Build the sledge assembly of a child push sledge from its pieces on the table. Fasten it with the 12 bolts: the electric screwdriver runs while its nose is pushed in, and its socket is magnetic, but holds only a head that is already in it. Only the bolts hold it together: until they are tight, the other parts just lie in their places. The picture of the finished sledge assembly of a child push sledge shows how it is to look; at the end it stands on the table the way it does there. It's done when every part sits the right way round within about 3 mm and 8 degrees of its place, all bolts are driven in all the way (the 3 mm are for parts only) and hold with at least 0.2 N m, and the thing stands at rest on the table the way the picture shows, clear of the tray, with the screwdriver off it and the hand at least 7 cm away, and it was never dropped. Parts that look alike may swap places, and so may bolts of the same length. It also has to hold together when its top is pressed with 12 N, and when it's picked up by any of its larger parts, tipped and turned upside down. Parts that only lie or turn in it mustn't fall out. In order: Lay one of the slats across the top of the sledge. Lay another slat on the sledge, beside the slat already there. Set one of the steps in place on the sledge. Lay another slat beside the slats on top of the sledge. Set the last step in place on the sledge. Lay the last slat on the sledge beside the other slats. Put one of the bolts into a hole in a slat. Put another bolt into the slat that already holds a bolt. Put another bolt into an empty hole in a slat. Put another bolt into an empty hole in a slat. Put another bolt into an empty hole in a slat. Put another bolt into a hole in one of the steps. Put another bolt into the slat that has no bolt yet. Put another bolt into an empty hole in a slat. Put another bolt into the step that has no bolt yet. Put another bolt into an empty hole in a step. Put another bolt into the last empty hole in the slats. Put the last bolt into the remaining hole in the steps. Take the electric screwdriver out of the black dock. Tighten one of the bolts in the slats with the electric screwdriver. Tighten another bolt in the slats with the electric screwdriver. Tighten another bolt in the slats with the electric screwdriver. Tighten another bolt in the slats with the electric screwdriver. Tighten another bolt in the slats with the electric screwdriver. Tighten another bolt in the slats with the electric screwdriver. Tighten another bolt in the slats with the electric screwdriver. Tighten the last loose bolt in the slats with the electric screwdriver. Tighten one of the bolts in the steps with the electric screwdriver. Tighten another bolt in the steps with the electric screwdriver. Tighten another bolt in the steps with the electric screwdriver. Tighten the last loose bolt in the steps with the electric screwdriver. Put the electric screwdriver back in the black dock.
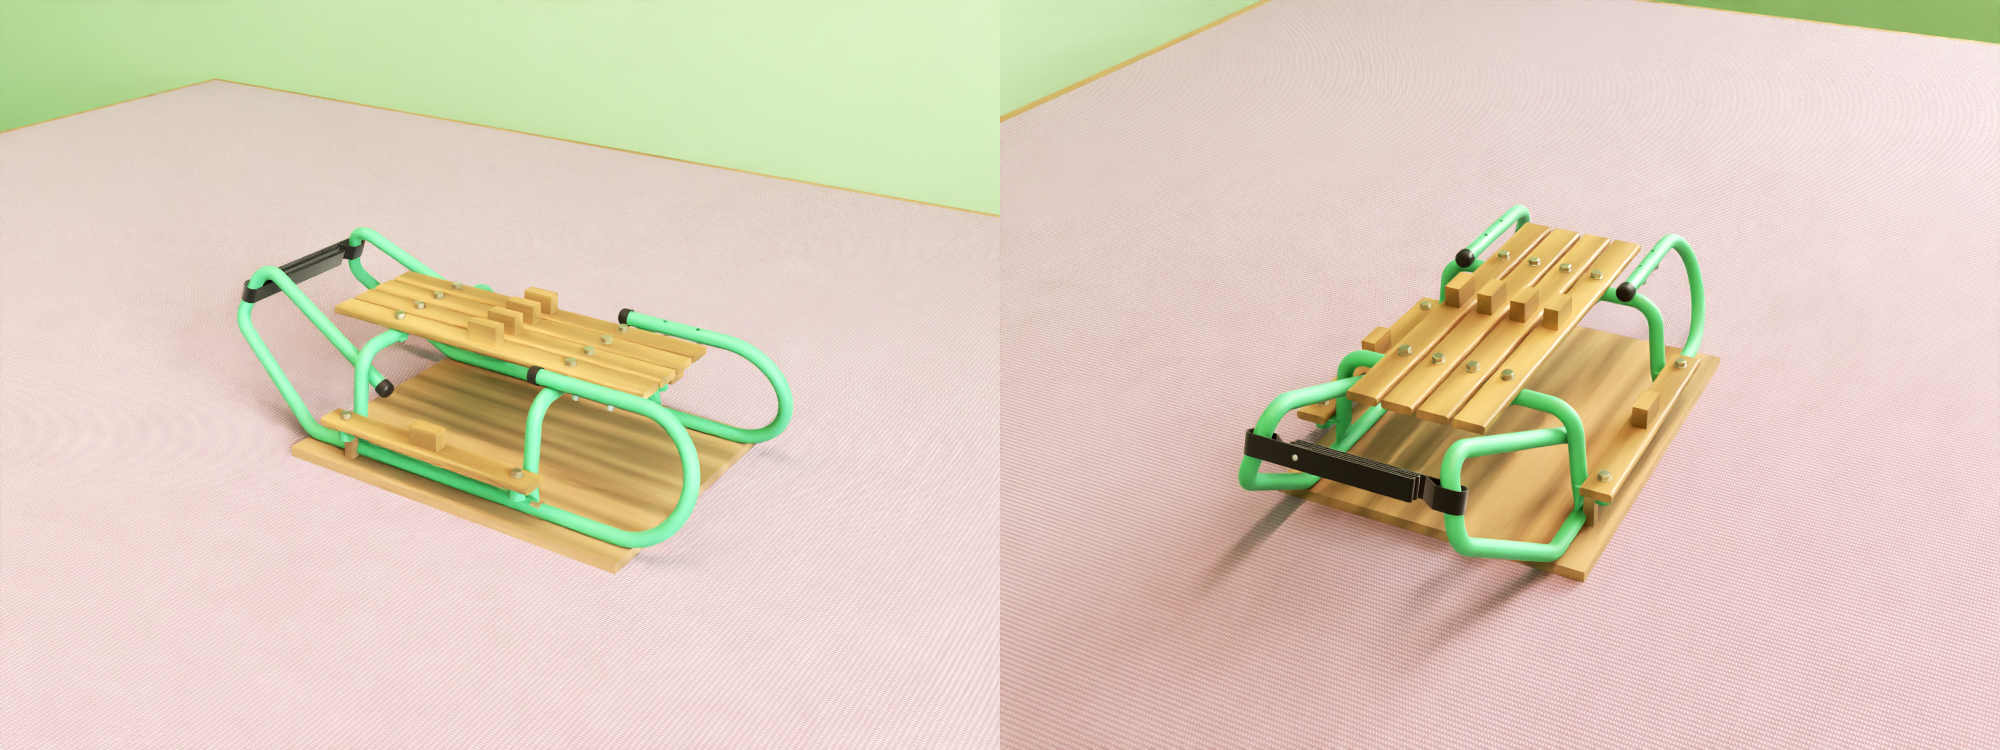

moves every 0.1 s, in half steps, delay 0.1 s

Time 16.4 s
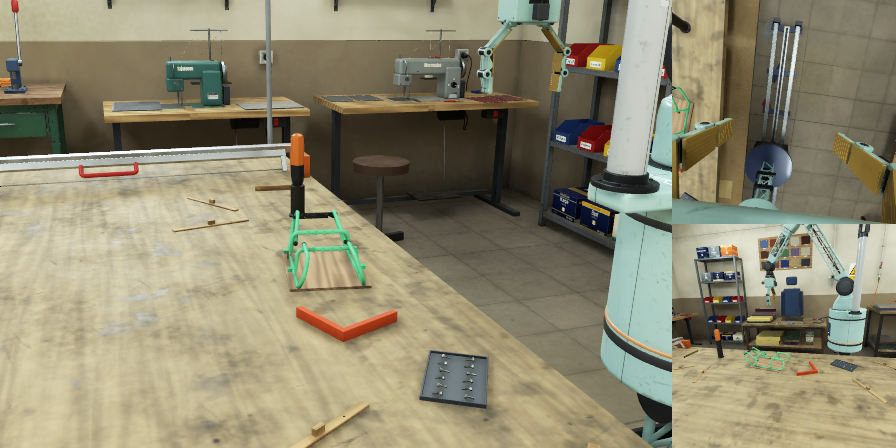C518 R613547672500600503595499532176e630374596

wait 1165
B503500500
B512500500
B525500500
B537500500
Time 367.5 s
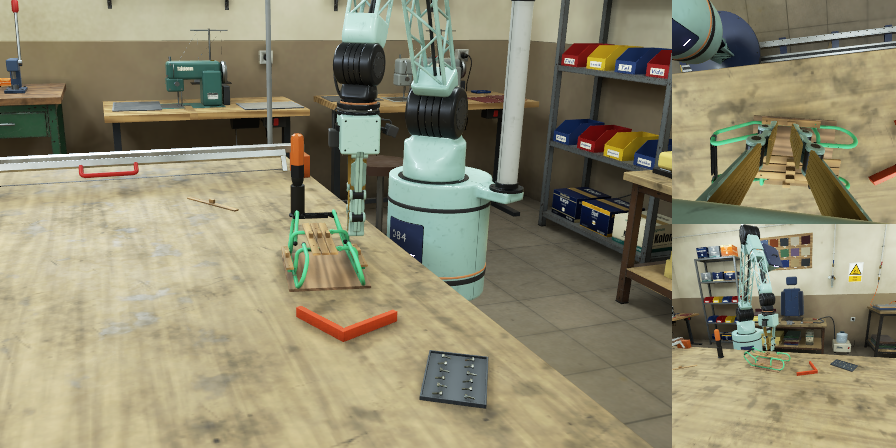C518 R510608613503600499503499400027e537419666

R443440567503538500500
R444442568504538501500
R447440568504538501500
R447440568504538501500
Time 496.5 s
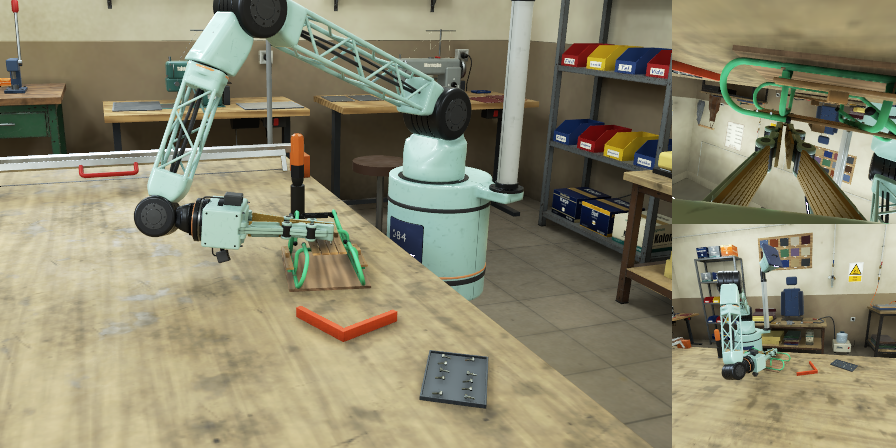C518 R494611590599511500499505600006e456501629

hold
R500504500
R500504500
R500504500
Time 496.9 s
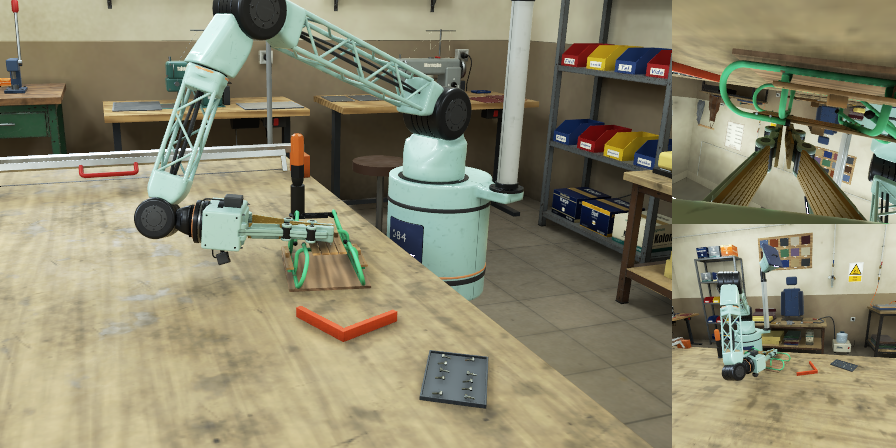C518 R494612590599511500499505600006e455502628

hold
R500504500
R500504500
R500504500
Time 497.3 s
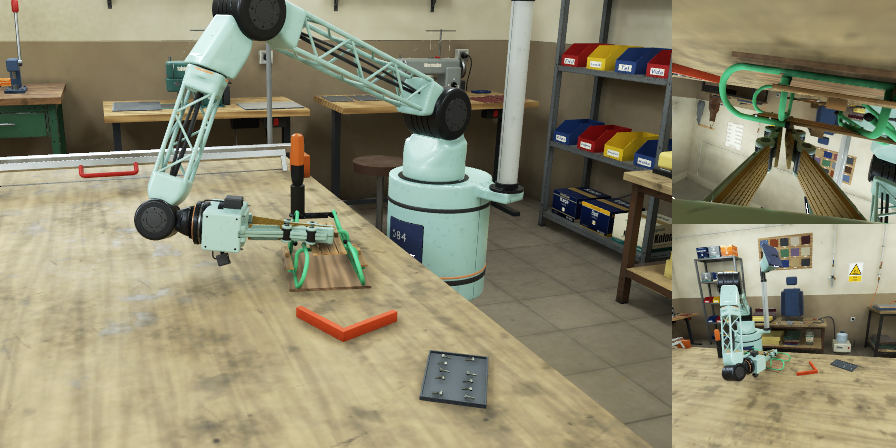C518 R494612590599511500499505600006e455503628

R500504500
R500504500
R500504500
hold
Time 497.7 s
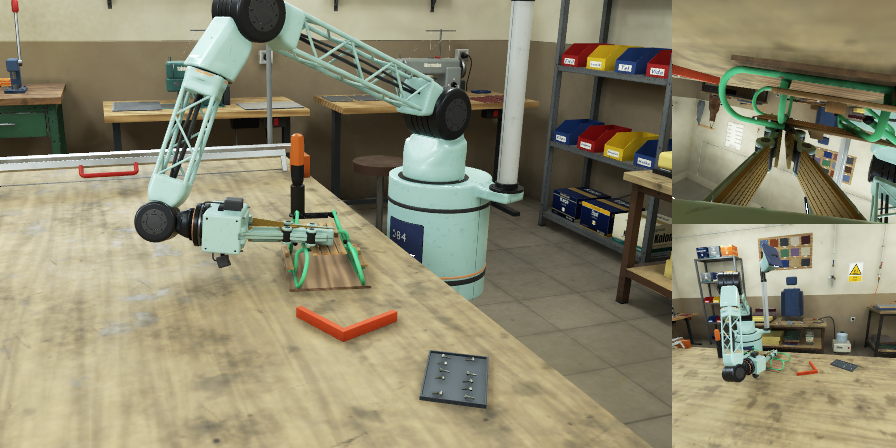C518 R494613590599511500499505600006e455504628

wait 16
R500502500500500500515
R500502500500500500505
hold
hold
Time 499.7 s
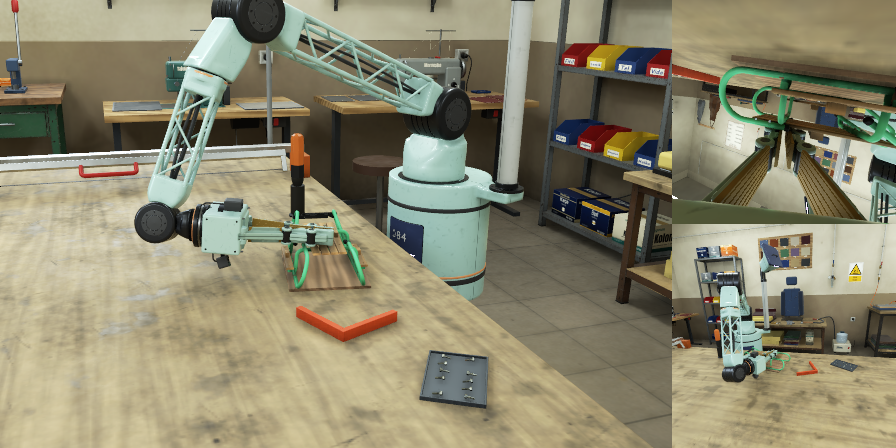C518 R494613590599511500499505600020e455504628

hold
hold
hold
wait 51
R500494500
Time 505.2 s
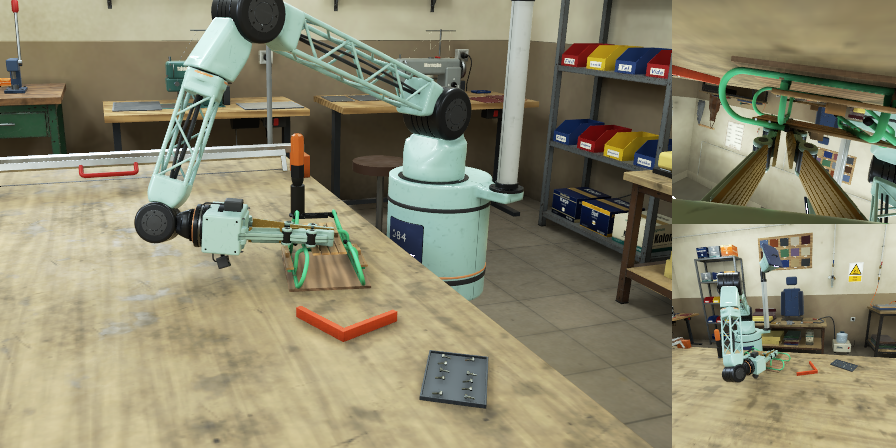C518 R494613590599511500499505600011e455504628

R500488500
R503480497499500501500
R505474488500500503500
R514474464500502508500
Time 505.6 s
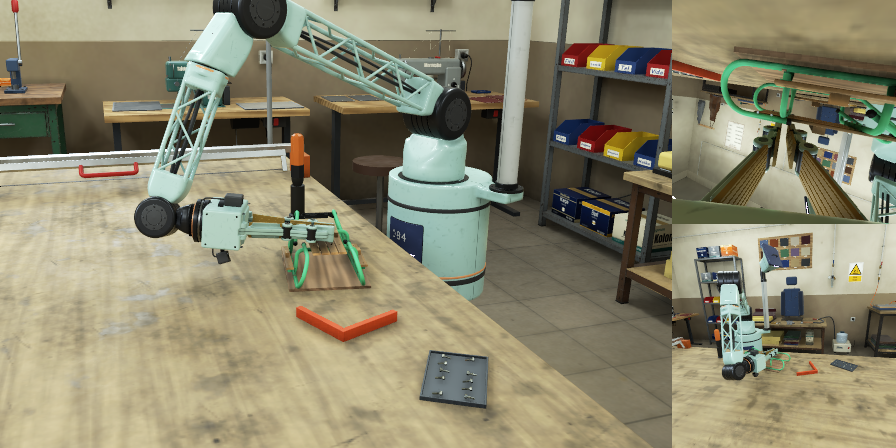C518 R494609589599512500499505600011e457500628

R522482436501502517500
R529496416500502521500
R532510405500504524500
R533514400500506527500
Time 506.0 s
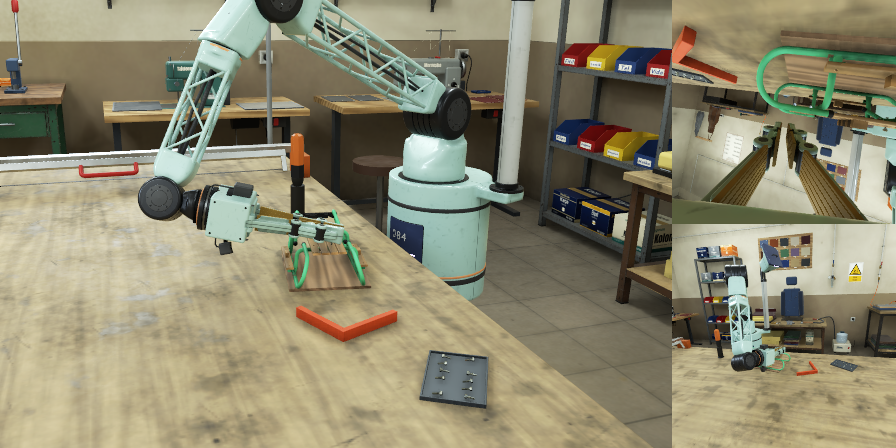C518 R499608575597524500499505600011e464494624

R533512400500506527500
R533510400500506527500
R533510400500508527500
R537510402499508528500
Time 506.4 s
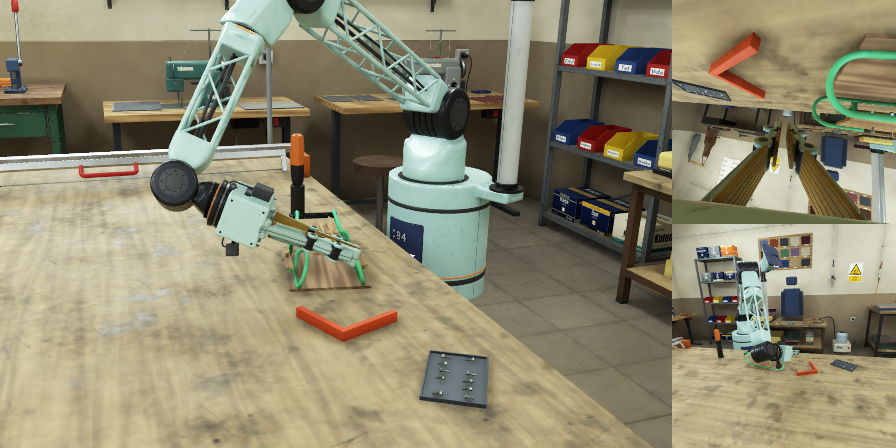C518 R508610551590544499500503600011e481487614

R537514402497508530500
R540514404497508530500
R542512406499510531500
R546514407500508533500
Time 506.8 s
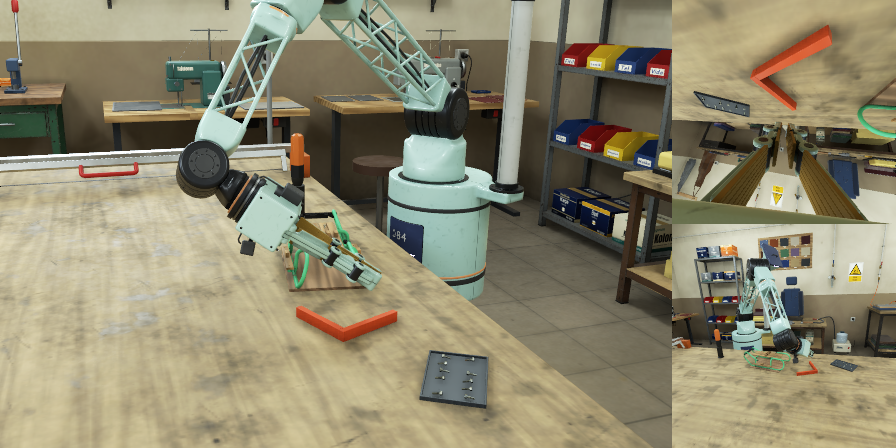C518 R517613530579561497502503600011e495483606

R550514408499508534500
R555514409499508534500
R560512412499508537500
R563516417501508538500
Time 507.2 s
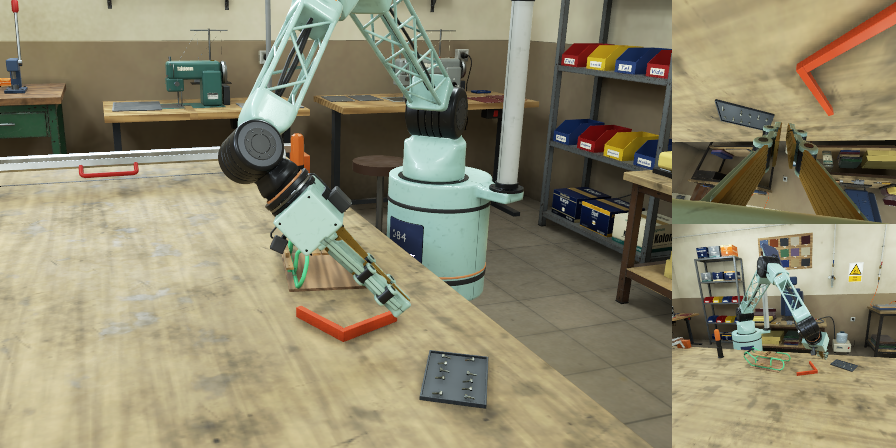C518 R528616511562578497504501600011e513479599

R568516421502508540500
R567516426501506541500
R565516427501506541500
R560514433501506538500
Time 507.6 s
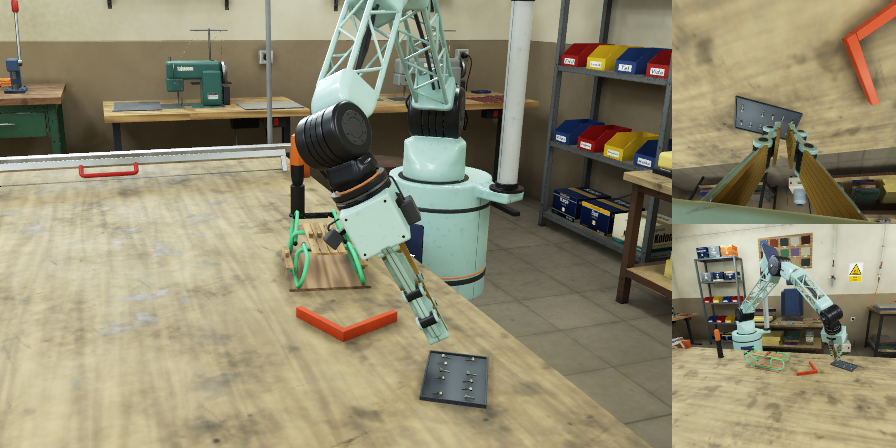C518 R543620494538592498507499600011e534478592

R558514439502506534500
R550516451500504527500
R538520464500502521500
R522520479499502516500
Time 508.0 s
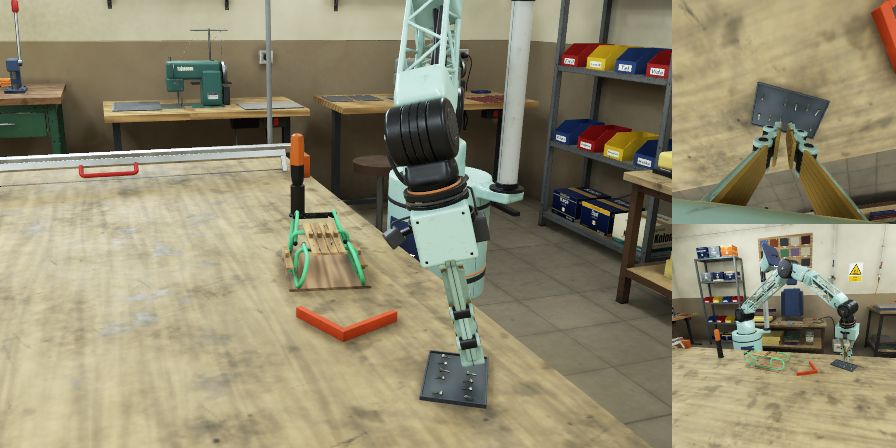C518 R553623484519598500509498600011e550482586

R512516489
R503512497
hold
hold
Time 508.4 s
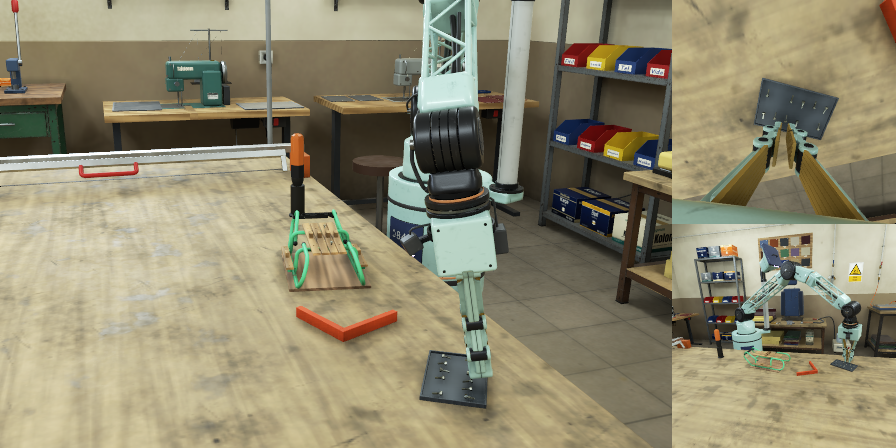C518 R555625482516599500510498600011e552483585

hold
hold
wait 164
R500502500499504501500
R500506500500508503500
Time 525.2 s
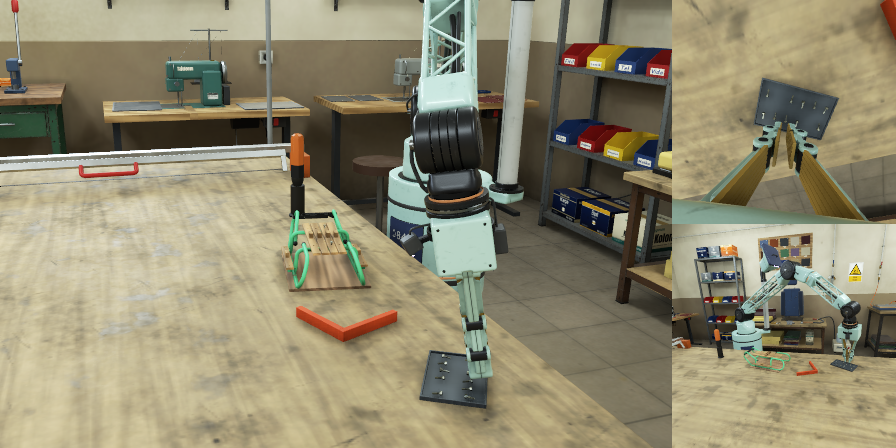C518 R555625482516599499510499599011e552483586

R501508499500510503500
R501510499500510503500
R500510500500508503500
R500512500
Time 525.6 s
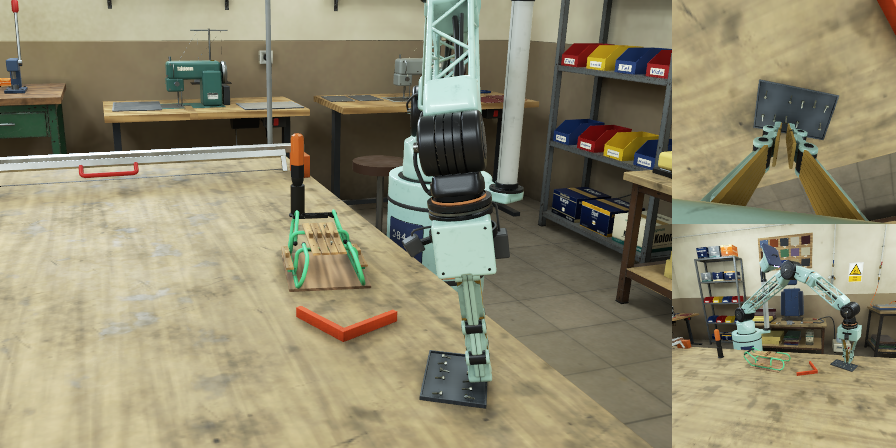C518 R555627482514599499517499599011e553483585

R500512500
R500510500500500500489
hold
hold
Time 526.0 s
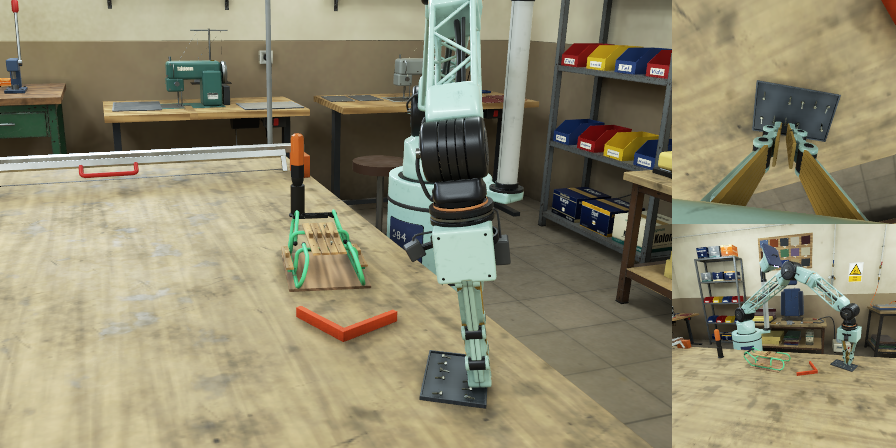C518 R555629482513599498518499598010e553484585

hold
hold
hold
hold
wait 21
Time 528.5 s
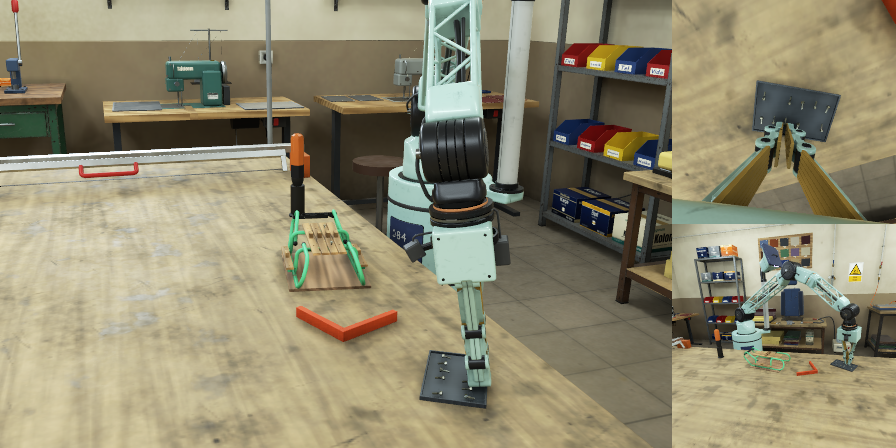C518 R555629482513599498518499598006e553484585

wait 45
R500500500
R499486501
R495468509500500497500
R486448525498498493500
R477442544498498487500
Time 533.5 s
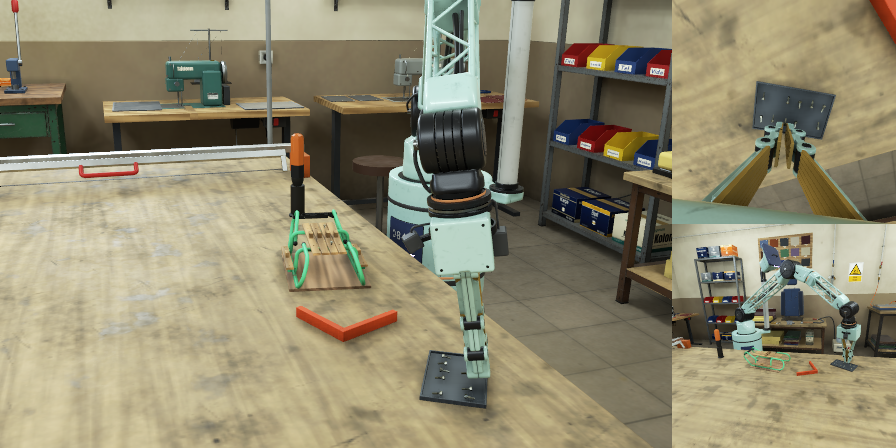C518 R554623484515599497518500598006e552479588

R468440565499498480500
R462446579499496475500
R458450583500496473500
R458454583500496473500
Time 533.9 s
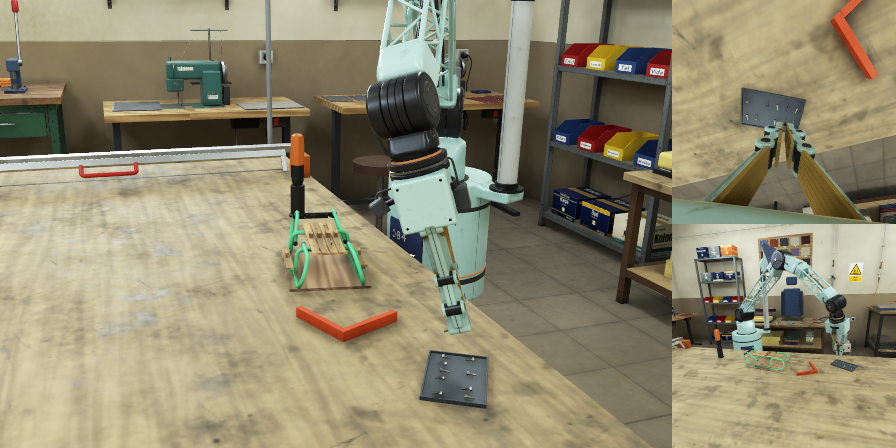C518 R546611500530595494516501599006e541464601

R459454584500494473500
R458454586500494473500
R455456586501494472500
R452460586501494472500
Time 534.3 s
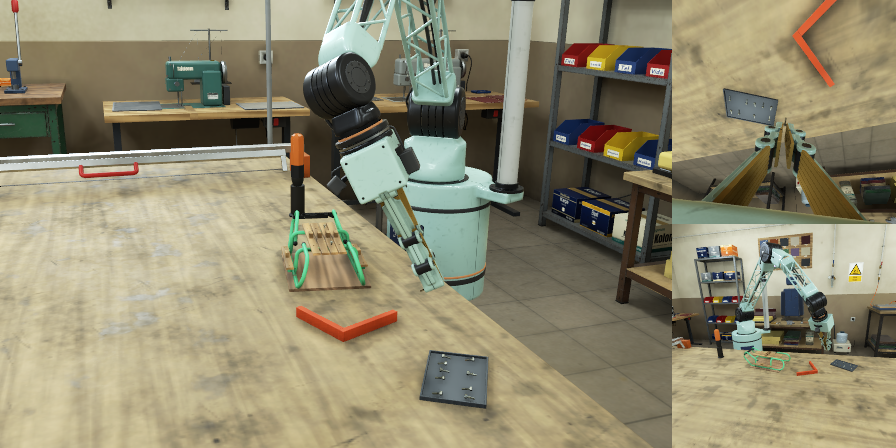C518 R537602519546588492514502599006e528455613

R452464589501494472500
R454466590501492472500
R453472592500492470500
R451478593500492470500
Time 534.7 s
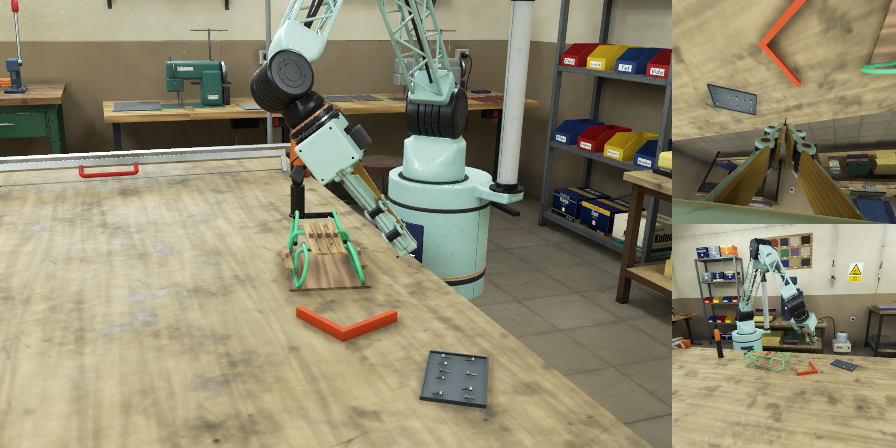C518 R527594538563577492511502599006e515452623

R451484593500494470500
R451488593501492472500
R451494593501492472500
R453500592501492472500
